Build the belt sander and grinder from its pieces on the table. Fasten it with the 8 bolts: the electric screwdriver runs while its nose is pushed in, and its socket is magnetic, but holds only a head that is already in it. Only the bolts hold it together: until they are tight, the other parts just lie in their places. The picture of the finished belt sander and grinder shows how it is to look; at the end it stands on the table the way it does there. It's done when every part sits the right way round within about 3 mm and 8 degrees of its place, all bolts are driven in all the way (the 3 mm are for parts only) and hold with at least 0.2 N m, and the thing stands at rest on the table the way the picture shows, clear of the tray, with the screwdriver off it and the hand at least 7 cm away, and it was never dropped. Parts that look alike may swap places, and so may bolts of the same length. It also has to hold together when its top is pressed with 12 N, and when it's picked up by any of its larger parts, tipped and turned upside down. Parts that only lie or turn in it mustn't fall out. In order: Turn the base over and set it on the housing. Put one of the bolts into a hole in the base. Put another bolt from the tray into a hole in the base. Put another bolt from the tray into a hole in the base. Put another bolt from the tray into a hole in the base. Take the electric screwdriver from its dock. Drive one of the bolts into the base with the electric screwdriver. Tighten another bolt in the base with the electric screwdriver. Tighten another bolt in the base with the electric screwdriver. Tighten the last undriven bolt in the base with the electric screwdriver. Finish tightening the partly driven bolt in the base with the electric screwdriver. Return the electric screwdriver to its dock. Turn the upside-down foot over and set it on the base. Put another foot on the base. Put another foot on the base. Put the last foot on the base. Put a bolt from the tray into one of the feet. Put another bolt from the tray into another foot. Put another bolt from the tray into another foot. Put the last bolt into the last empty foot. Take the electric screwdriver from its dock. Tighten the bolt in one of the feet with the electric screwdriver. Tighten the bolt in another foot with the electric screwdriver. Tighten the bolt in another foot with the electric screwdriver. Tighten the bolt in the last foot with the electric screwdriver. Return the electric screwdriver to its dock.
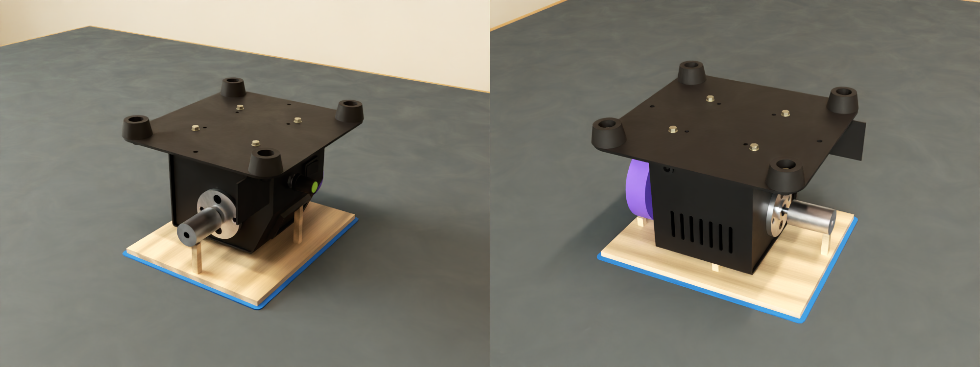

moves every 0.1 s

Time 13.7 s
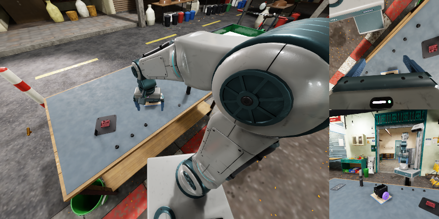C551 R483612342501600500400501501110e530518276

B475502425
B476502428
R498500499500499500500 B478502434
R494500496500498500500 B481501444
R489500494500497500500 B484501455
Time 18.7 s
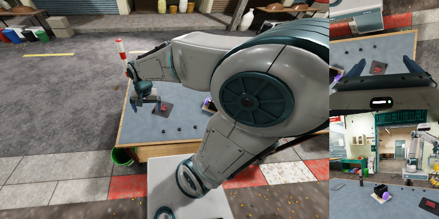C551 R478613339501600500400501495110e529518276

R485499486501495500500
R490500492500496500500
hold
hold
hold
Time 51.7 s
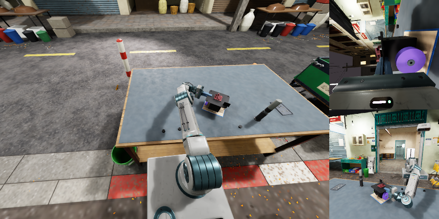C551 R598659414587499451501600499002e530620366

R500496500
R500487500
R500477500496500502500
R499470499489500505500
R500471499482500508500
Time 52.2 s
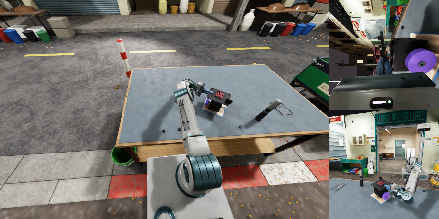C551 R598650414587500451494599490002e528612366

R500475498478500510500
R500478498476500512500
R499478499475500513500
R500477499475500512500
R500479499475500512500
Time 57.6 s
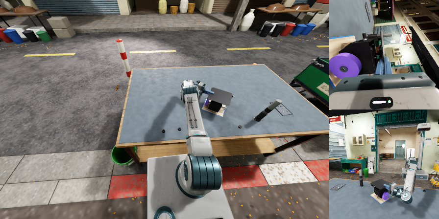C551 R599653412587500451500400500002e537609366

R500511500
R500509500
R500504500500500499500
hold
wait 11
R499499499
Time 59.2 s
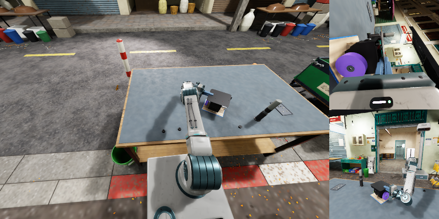C551 R599656412587500451500400500002e537612366

R499501498
R500503498
R500503499
R500503500
R500503500
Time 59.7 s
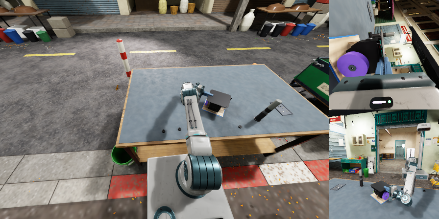C551 R599658412587499451499400500002e537614366

R500499500500500499500
hold
hold
R500499500500500500500
hold
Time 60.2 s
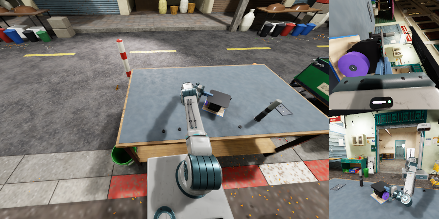C551 R599658412587500451500400500002e537614366

hold
R500498499
hold
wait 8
R500499500
R500500500
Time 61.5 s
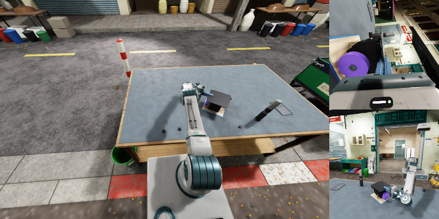C551 R599658412587500451500400500002e537614366

hold
R500500499
R500500499
hold
hold
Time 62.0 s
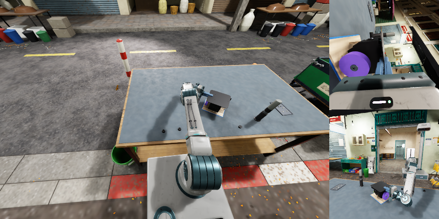C551 R599659412587500451500400500002e537614366

R500499500
hold
hold
Re496498500
hold
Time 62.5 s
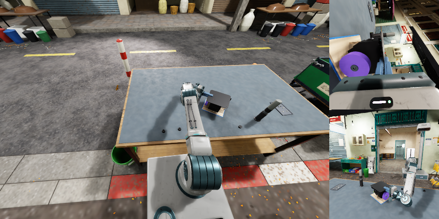C551 R599659412587500451500400500002e537615366

R499499500
R498499500
R498500500
R499500500
hold
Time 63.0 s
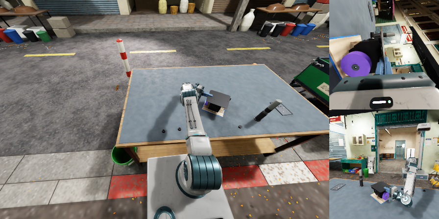C551 R598660412587500451500400500002e537615366

R500500500
hold
R500500499
hold
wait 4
Re493500500
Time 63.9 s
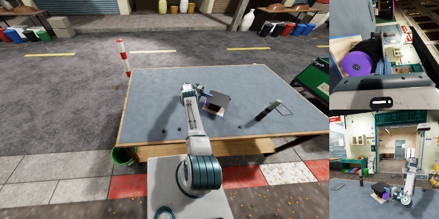C551 R598660412587500451500400500002e537616366

Re493500500
Re493500500
Re495500500
Re495500500
Re495500500
Re495500500
Re495500500
Re495500500
R500499500e495501500
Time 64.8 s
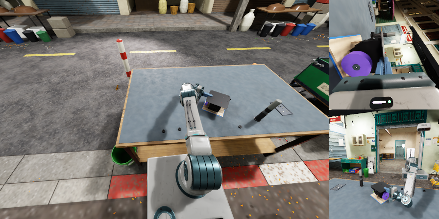C551 R598660412587500451500400500002e536616366

hold
R499500500
R500500499
R500500499
R500500500
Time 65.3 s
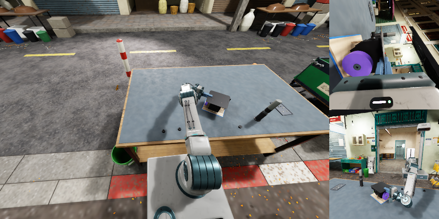C551 R598661412587500451500400500002e535617366

R500500500500500500500
R500501500
hold
R500499500
hold
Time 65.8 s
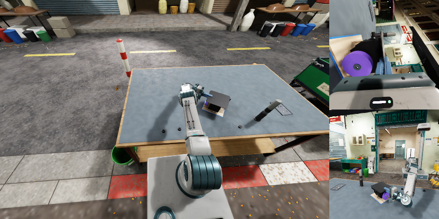C551 R598661412587500451500400500002e535617366

hold
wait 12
R501499500
R503500500
hold
hold
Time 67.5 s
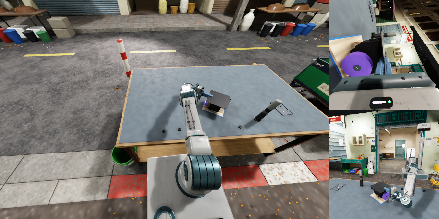C551 R599661412587500451500400500002e536617366

hold
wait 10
R500500500500500500516
hold
hold
hold
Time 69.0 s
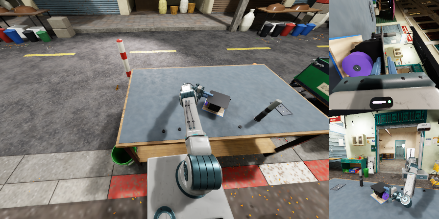C551 R599661412587500451500400500018e536617366

hold
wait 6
R497500502
R491500505
R483500509
R476499513
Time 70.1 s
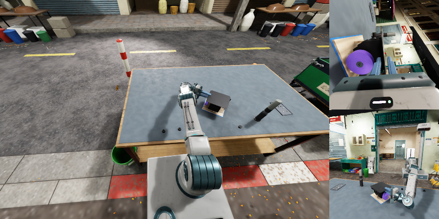C551 R594660415587500451500400500018e534620366

R477490513
R485477508
R494468503
R500468500
R503473498
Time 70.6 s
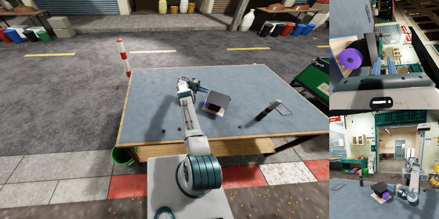C551 R589648418587500451500400500018e531616366

R503476497
R502480497
R502484499
R502490500
R502495500
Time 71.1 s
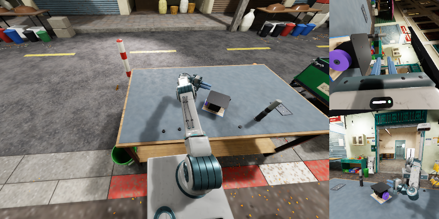C551 R590640417587500451500400500018e530605366

hold
hold
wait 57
R499499499501500501500
R495497495504500503500
R490493490507500506500
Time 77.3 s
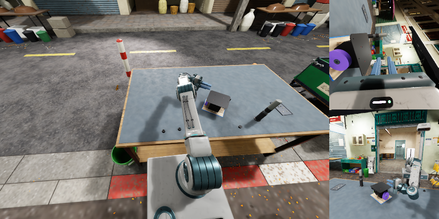C551 R589639416587503451502400498018e530602365

R483489484511501510500
R477487479515502513500
R470484475519504516500
R465481472522505518500
R464480471523507518500
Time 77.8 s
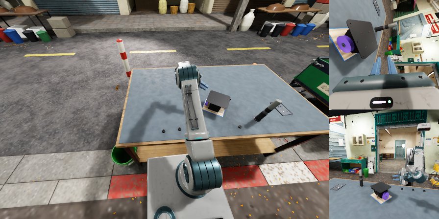C551 R577632405580537454525408469018e526569355

R464482471523508518500
R464485472523509519500
R463486473523511519500
R462486473522512518500
R462487473521513518500
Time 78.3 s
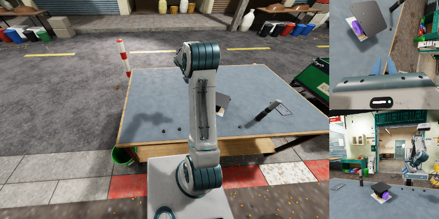C551 R557624391555577467541440431018e528540332

R462488473520515518500
R464489475519516518500
R465490475517516517500
R467491475516515516500
R470492476514514514500
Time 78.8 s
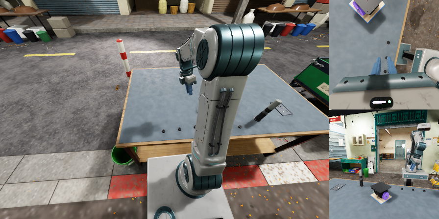C551 R538618377522597486531480407018e532525306

R473494479511513512500
R476495482508512511500
R479496485507510509500
R484496488505508507500
R489496491504506506500
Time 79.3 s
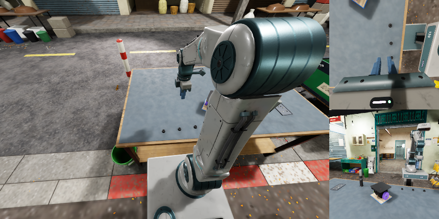C551 R526616368503600499514499401018e533520289

R494498495
hold
R500500500
hold
R501500500500501500500
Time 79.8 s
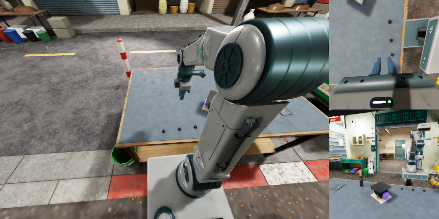C551 R524615367500600501511501401018e533519287

R500500500
B499500501
R498500500500499500500 B497500506
R495500499500498500500 B492500514
R490500498500497500500 B487500523
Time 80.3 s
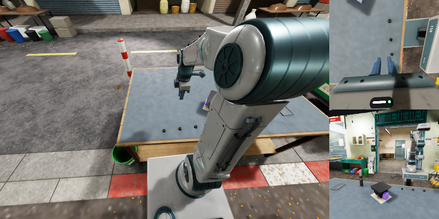C551 R523615366500600501511501401018e533519286

R486499497500497500500 B482499531
R485499497500496500500 B478499539
R485500497500496500500 B473499546
R486500497500497500500 B469499552
R487499497500497500500 B466498559
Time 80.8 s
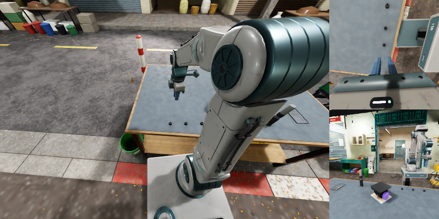C551 R516615365500600501518501402018e532519287

R487499497500497500500 B462498566
R488500497500497500500 B459497570
R490500497500497500500 B456497574
R491500498500497500500 B454496578
R493500499 B453496581
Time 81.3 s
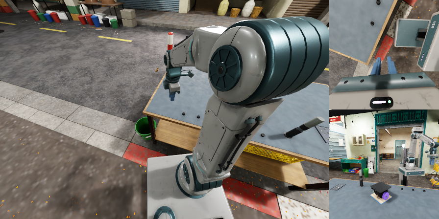C551 R510615364500600501523501403018e531519287

R494499498500499501500 B451496583
R495500499500499501500 B450496583
R497500499 B450496584
R498500499500499500500 B450496586
B451496584
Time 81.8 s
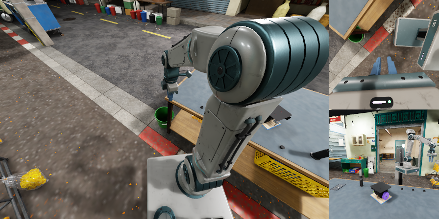C551 R508615364499600501525501403018e531519287

B452496582
R503500501 B453496579
R505500501500501500500 B455496576
R507500501501502500500 B457496571
R508500502500502500500 B460497566
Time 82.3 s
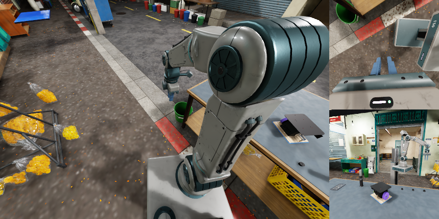C551 R509615364500600501524501403018e531519287

R510500503500502500500 B463497560
R511500503500502500500 B467497555
R511500502500503500500 B471498549
R512500503500503500500 B475498540
R514500504500503500500 B480498533
